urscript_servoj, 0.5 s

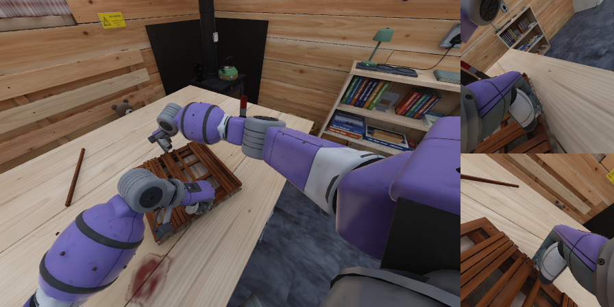R joints 95 22 -69 58 51 -53 24, 706 -114 44, 0 0 -100, 97 24 0, 0, tips 21 44 80, 18 47 124, 6 44 75, -10 40 66. L joints 70 14 -60 107 57 -77 -20, 380 -112 45, 0 1 -100, 2 100 1, 0, tips 21 -44 80, 18 -48 125, 6 -44 74, -10 -40 66. Torso joints 379. Base. Head -37 45. Camera 167 -49 500, 56 -42 -71, -60 -80 0
servoj([1.6647, 0.3840, -1.1960, 1.0149, 0.8822, -0.9185, 0.4154]) # right
rq_move(255) # right
set_thumb([0.021, 0.044, 0.080]) # right
set_index([0.018, 0.047, 0.124]) # right
set_middle([0.006, 0.044, 0.075]) # right
set_ring([-0.010, 0.040, 0.066]) # right
servoj([1.2217, 0.2442, -1.0476, 1.8674, 0.9940, -1.3431, -0.3483]) # left
rq_move(255) # left
set_thumb([0.021, -0.044, 0.080]) # left
set_index([0.018, -0.048, 0.125]) # left
set_middle([0.006, -0.044, 0.074]) # left
set_ring([-0.010, -0.040, 0.066]) # left
set_torso([0.379])
set_base([0.000, 0.000, 0.0000])
set_head([-0.6436, 0.7891])

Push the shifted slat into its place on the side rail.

servoj([1.6578, 0.3958, -1.1967, 1.0450, 0.8724, -0.9264, 0.4334]) # right
set_thumb([0.021, 0.044, 0.081]) # right
set_index([0.017, 0.048, 0.125]) # right
set_middle([0.006, 0.043, 0.075]) # right
servoj([1.2261, 0.2428, -1.0443, 1.8554, 0.9992, -1.3403, -0.3569]) # left
set_ring([-0.010, -0.041, 0.066]) # left
